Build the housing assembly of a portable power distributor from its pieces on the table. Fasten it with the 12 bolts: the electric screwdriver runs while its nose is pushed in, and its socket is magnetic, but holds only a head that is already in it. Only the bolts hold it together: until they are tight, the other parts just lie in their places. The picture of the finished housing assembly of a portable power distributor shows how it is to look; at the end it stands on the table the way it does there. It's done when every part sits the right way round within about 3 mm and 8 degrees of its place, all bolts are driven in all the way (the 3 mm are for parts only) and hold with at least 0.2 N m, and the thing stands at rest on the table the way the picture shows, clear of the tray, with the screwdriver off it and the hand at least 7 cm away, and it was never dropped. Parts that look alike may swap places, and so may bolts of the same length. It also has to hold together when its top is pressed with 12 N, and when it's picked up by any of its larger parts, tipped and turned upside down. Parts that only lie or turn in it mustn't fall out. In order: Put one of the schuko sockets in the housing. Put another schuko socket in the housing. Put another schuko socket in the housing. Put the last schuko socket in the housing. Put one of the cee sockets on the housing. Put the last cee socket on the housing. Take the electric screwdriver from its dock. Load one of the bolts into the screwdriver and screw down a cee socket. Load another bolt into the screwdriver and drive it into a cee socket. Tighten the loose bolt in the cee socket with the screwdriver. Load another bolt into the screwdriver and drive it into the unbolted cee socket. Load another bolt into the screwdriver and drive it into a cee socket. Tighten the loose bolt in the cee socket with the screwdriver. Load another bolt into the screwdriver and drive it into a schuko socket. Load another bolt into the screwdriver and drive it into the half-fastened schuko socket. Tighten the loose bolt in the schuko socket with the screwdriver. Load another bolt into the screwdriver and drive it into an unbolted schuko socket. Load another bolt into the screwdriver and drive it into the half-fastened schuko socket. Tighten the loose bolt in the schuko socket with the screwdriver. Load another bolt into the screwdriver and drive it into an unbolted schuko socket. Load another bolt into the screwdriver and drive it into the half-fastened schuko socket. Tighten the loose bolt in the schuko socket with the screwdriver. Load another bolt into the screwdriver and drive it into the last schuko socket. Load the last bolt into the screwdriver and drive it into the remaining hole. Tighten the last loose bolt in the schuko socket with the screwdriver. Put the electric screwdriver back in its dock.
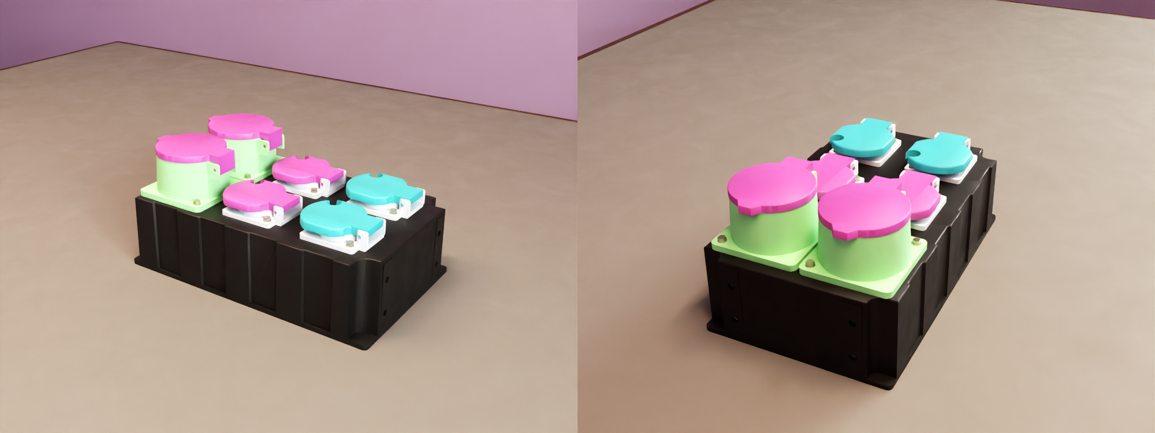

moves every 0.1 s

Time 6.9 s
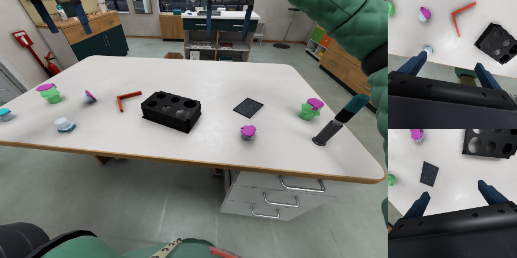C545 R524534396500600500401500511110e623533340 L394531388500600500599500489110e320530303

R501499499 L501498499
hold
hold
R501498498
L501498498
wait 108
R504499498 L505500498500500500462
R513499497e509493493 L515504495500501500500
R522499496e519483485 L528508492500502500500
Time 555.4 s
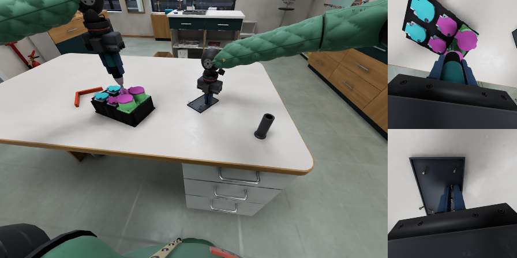C545 R514612402500600500586500448009e615513339 L421562383500600501599500490036e322532308

hold
hold
L501503499
hold
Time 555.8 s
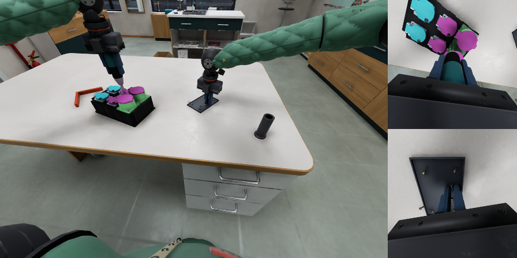C545 R514612402500600500586500448009e615513339 L421562382500600501599500490036e322533308

hold
hold
hold
L501503499
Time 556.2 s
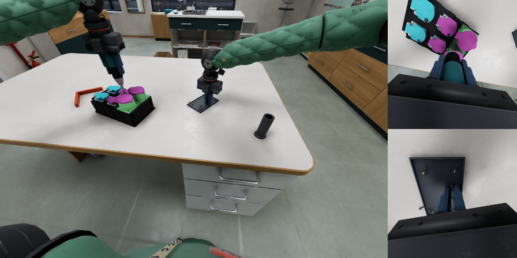C545 R514612402500600500586500448009e615513339 L421562383500600501599500490036e322533308

hold
hold
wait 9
Le510580528
hold
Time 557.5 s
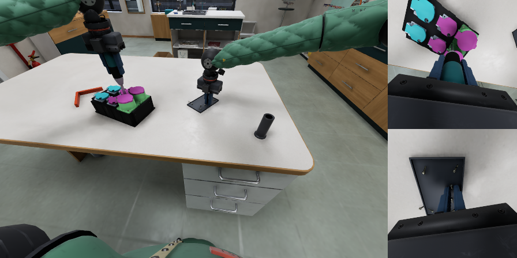C545 R514611402500600500586500448009e615512339 L422562383499600501599501489036e323535310

L500504499
L498503499
hold
hold
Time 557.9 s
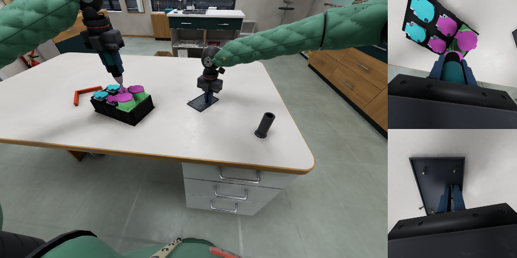C545 R514610402500600500586500448009e615512338 L421561383501600500599499490036e325550315

hold
hold
hold
hold
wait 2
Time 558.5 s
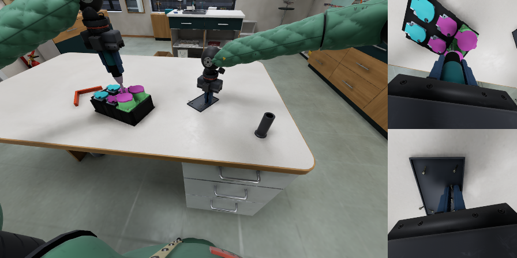C545 R514610402500600500586500448009e615512338 L421561383500600501599500490036e325550315

hold
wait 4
L501497499e501498502
Re497506503 L501485499e502487502
L502473497e503479502
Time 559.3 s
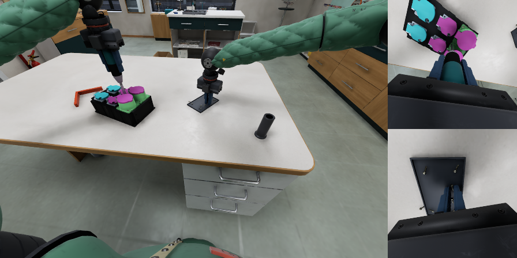C545 R514611402500600500586500448009e615512338 L422560382500600500599500490036e325548315

L503464492e503476501
L506464486
L509475475e500482497
L512486469e498484493
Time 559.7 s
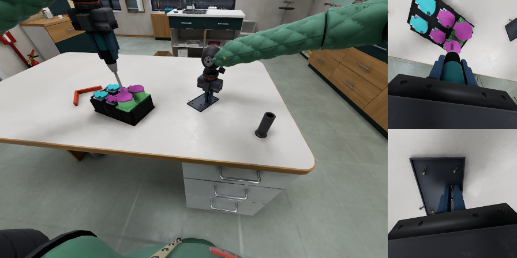C546 R514610401500600500586500448009e616511338 L424546375500600501599500490036e325538313

L512493466
L511499470
L509502478
L506504486
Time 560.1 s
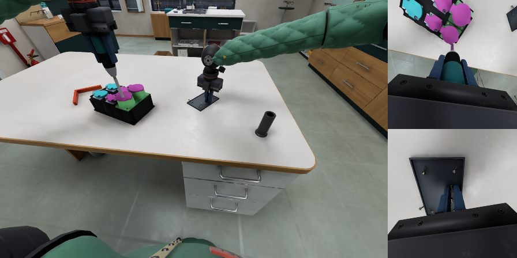C545 R514609402500600500586500448009e615511338 L428546365500600501599500490036e323534310

L503504493
L501502497
L501500499
hold
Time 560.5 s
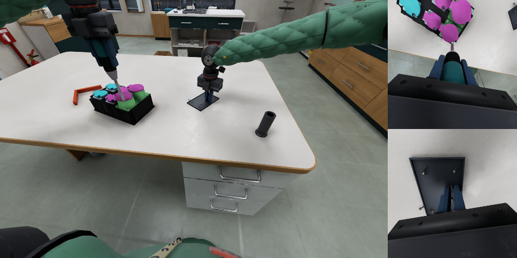C545 R514609402500600500586500448009e616511338 L428547364501600500599499490036e323535310

hold
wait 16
L501503498
L500513498
L500519499
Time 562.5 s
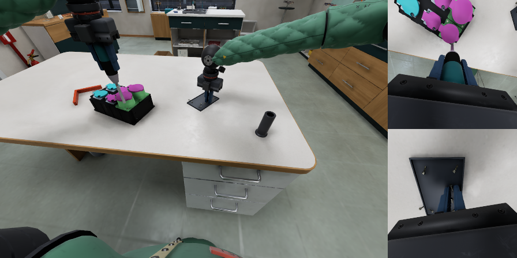C545 R514609402500600500586500448009e615511338 L428552364500600500599500490036e322536309

L501517499
L501511499
L501506500
hold
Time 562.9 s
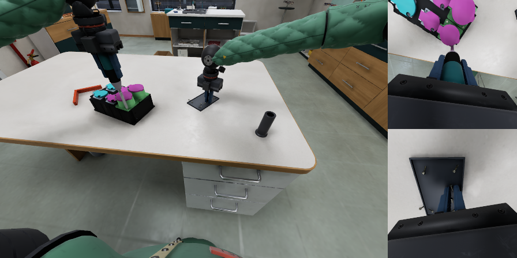C545 R514609402500600500586500448009e616511338 L428557364500600500599500490036e322539308

L500499499
L500498498
L500498497
L502498497
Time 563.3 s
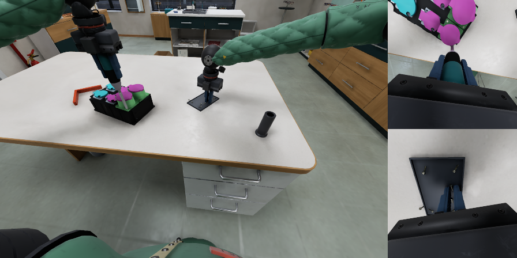C545 R514609402500600500586500448009e616511338 L428557364501600501599499490036e321539308

hold
L503499499
L503499500
L502499500
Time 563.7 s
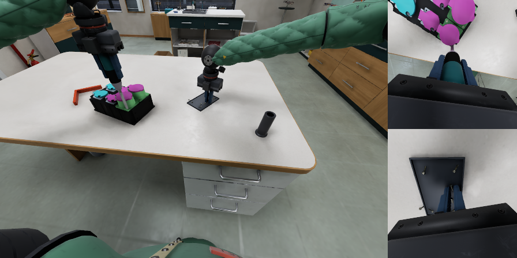C545 R514609402500600500586500448009e615511338 L428557364500600500599500490036e322539309

L501499501
L500499500
L500499499
L500501498
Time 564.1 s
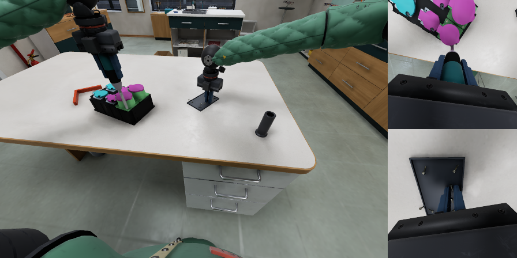C545 R514609402500600500586500448009e615511338 L428557364500600500599500490036e322539309

L501503498
L501503499
hold
hold
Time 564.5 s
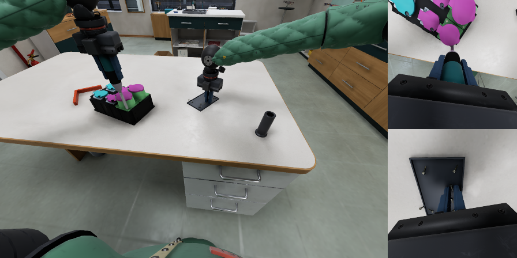C545 R514609402500600500586500448009e615511338 L428558364501600500599499490036e321540308

hold
L501500499
L501498499
hold
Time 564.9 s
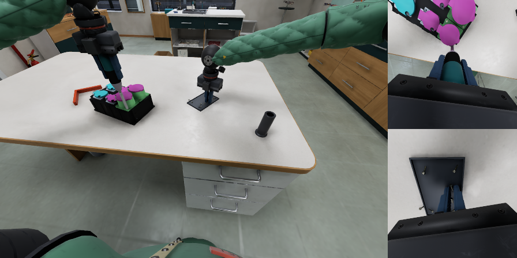C545 R514609402500600500586500448009e615511338 L428558364501600500599499490036e321539308

L501498499
hold
hold
hold
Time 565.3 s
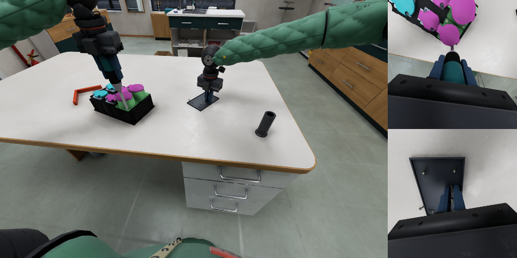C545 R514609402500600500586500448009e615511338 L428558364501600500599499490036e321539308

hold
hold
hold
hold
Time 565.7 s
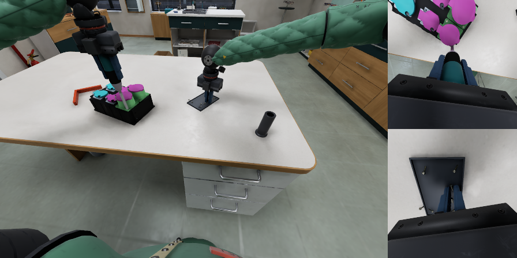C545 R514609402500600500586500448009e615511338 L428558364501600500599499490036e321539308

hold
hold
hold
hold
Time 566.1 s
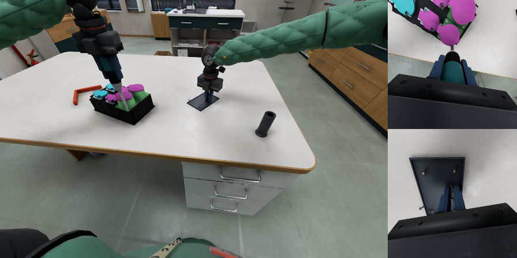C545 R514609402500600500586500448009e615511338 L428558364501600500599499490036e321539308

hold
hold
hold
hold
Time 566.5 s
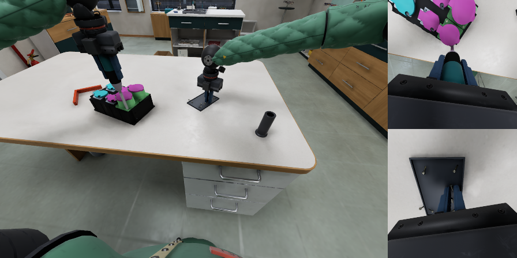C545 R514609402500600500586500448009e615511338 L428558364501600500599499490036e321539308

hold
hold
hold
L501499499
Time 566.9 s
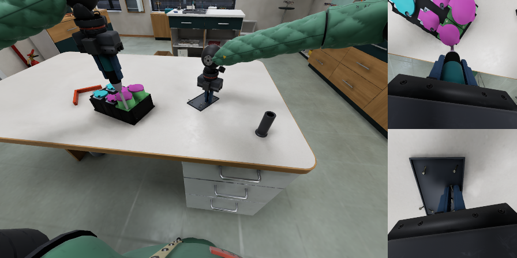C545 R514609402500600500586500448009e615511338 L428558364501600500599499490036e321539308

L501501499
L501504499
hold
L501502499
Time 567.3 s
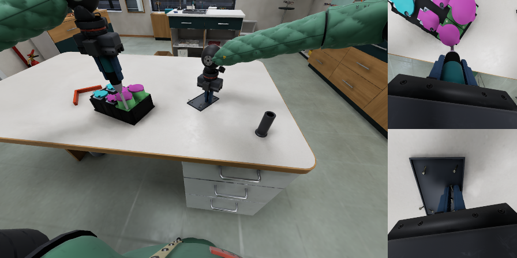C545 R514609402500600500586500448009e615511338 L428559364501600500599500490036e321540308

L501502499
L501503499
hold
L501503499
